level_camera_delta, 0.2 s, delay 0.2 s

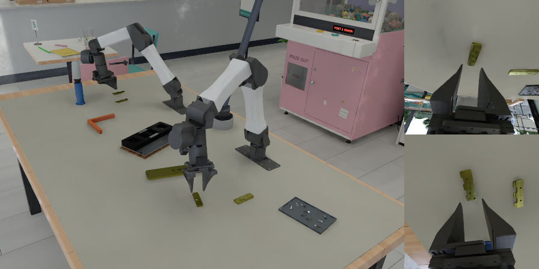R -459 674 1872, 11 99 8, 63 -1 -78, 42. L 5 678 950, 10 92 -38, 97 0 26, 37. Camera 723, 1 45 89, 100 -3 0

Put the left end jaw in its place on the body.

R500500500 L501513501499500500500
